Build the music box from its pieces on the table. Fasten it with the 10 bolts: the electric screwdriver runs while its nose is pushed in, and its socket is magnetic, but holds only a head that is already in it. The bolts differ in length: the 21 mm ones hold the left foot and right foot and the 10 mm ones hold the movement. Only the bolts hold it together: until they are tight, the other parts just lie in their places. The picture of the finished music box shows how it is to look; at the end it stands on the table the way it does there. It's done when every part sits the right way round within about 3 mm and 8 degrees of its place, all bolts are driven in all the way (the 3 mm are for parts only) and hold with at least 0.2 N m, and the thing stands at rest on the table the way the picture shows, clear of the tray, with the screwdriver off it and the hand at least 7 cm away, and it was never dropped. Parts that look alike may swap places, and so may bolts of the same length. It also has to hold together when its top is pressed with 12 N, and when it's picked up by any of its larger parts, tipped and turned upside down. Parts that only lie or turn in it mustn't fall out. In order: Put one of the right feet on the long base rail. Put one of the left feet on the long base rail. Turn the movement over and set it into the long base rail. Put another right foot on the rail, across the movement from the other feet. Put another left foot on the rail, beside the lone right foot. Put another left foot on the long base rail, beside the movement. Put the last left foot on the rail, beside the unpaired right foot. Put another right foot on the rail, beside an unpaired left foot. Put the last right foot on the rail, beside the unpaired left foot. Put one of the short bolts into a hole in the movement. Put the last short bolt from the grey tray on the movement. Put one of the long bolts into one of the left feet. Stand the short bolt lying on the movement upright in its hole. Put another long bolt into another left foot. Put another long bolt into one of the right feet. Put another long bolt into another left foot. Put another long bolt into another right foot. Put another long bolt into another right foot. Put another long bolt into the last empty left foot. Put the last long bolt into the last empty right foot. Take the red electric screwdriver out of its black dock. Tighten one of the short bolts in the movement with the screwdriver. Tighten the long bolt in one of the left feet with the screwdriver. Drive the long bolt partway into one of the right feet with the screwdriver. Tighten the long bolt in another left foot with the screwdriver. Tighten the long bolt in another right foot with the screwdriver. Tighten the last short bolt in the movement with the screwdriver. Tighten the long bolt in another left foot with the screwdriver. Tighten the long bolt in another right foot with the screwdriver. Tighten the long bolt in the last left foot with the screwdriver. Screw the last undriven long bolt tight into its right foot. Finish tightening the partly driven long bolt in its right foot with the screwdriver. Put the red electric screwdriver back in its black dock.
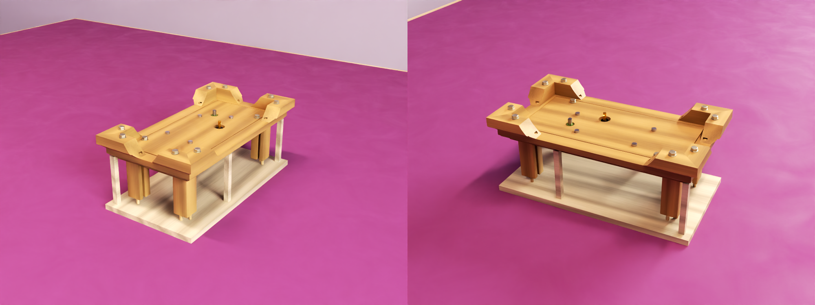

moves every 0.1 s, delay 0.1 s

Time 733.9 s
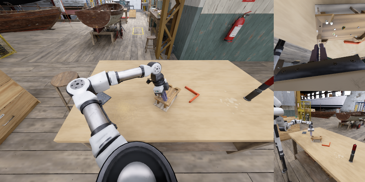C547 R549621339544587475548500587006e443571313 E500546

hold
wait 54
R501501501
R502502502
R501503501
R500503500
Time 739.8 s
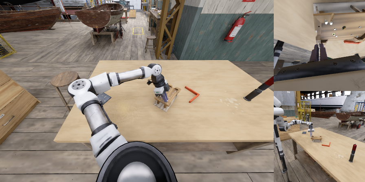C547 R549621339544587476548500588006e443571313 E500546

R500503500
R500504500
hold
R500501500
hold
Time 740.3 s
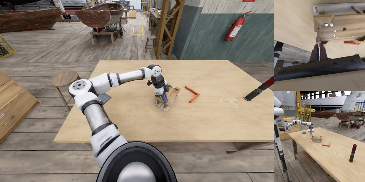C547 R549623340544587476548500588006e443572313 E500546

hold
Re500490499
hold
hold
R500501500
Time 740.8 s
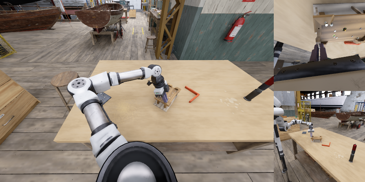C546 R549623340544587476548500588006e443569313 E500546

R500503500
R500505500
R500505500
R501504501501501500514
R501502501501501500504
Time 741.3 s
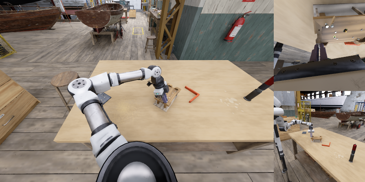C547 R549624340544587476548500588006e443570313 E500546

R500501500500500500500
R500500501
hold
R500498500
R500495499
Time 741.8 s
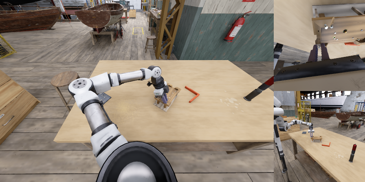C547 R549625340544587476549500587010e443570313 E500546

R500492500
R499489500500500500505
R498486501
R498486501
hold
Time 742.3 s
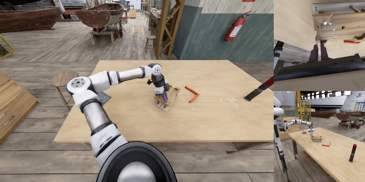C547 R549620340544587476549500587010e443568313 E500546

hold
R500500500
hold
hold
hold
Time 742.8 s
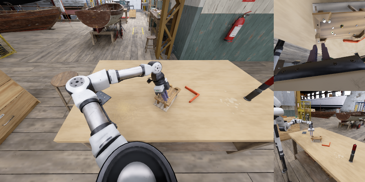C547 R549618340544587476549500587015e443567313 E500546

hold
hold
hold
Re503471496
hold
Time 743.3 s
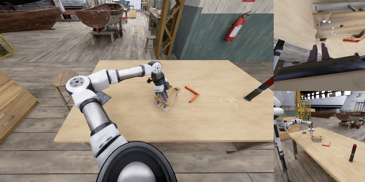C547 R549618340544587476549500587015e443567312 E500546

hold
hold
hold
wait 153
R499499500
R494493501502502499500
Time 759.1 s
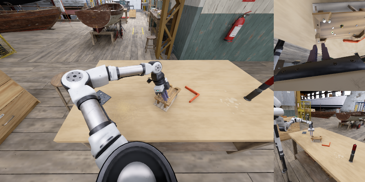C547 R549618340544587476549500587015e444559312 E500546

R488486503505504499500
R481485504510507498500
R475488504513509497500
R471492504514511496500
R469494504515511497500
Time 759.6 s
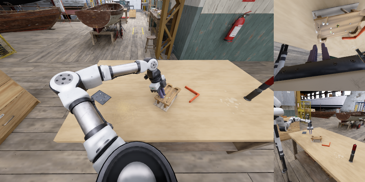C547 R541612342544588483556487582015e437558305 E500546

R467496504515511498500
R465497504515511498500
R465500505515511498500
R464502505515511499500
R465503504515511500500
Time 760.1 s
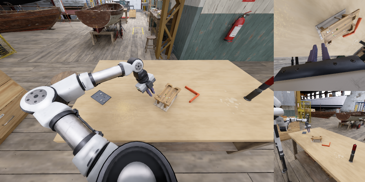C547 R523610344547588499570463561015e424563290 E500546

R465503504515511500500e482520470
R465504504515511500500
R463504505515511501500
R462505504515511501500
R463504505515511502500
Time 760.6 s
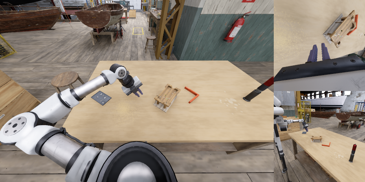C547 R501614347548586516581449530015e413577269 E500546

R463505506515510502500
R462506506515510502500
R462507504516510503500
R463508503516510504500
R464508503515510504500
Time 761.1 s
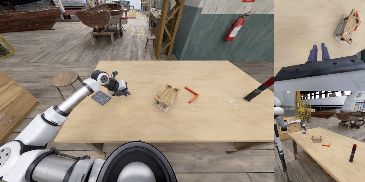C547 R483617349549582529585448502015e410586255 E500546

R464507504515510504500e502527475
R465507505516510504500
R465508505516509505500
R465508505515509505500
R465509505515509505500
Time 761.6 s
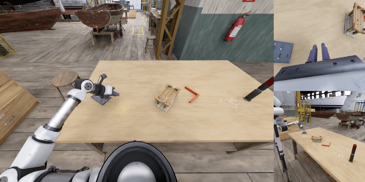C547 R464620351550575543587459472015e412599241 E500546

R466511505516509506500
R466513505516508507500
R467516505516508507500
R467518505515508507500
R470521504515507507500
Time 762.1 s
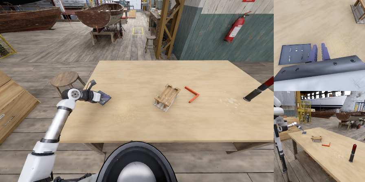C547 R444627354550565557583482447015e417614233 E500546

R473524503514506507500
R481525502510504505500
R489523502505502503500
R495515502
R499506501
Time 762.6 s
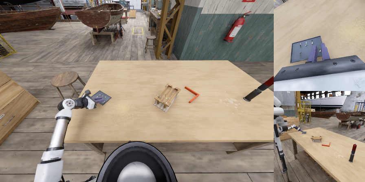C547 R433639356550558564579500439015e422623231 E500546

hold
R501500500500500500500
R500500500
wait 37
R500501500
R501506501500501500500
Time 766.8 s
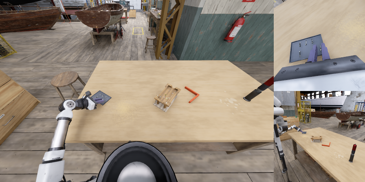C547 R433640356550558564579500439015e422623231 E500546

R502510502
R501510501
R500507501
R498504501
R497502502
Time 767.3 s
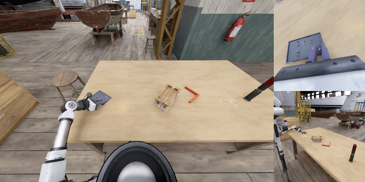C547 R433644356550558564578500438015e423625232 E500546

R497500503
R497500503
R497500502
R497499502
R499497501
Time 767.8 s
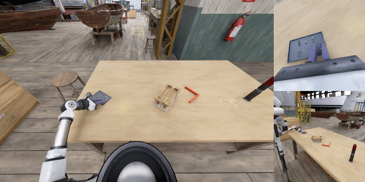C547 R432645358550558564578500438015e423625233 E500546

R500496500500502500500
R501496498500506500500
R502497498500510500500
R502497498500511500500
R501497498500509500500
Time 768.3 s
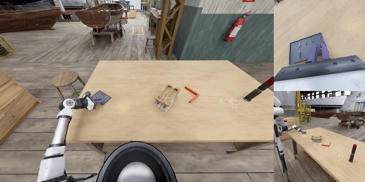C547 R432643357555558559573500432015e421623236 E500546

hold
hold
hold
hold
Re496495498
hold
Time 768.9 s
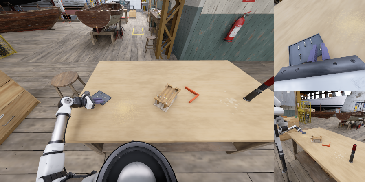C547 R432642357560558555567500426015e421622238 E500546

hold
hold
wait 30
R501501500500500500496
R501503500500502500500
R501507500500504500500
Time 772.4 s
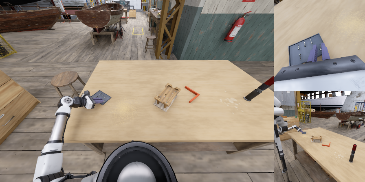C547 R432641357560558555568500426015e420620238 E500546

R501508501499503500506
R501508501
R500505500
R499503500500500500489
R499502500
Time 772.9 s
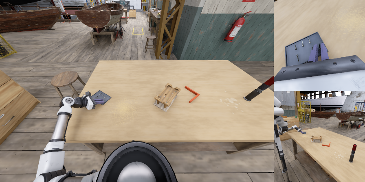C547 R433645357562559552565500424011e420620240 E500546

hold
hold
hold
hold
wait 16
R502498499
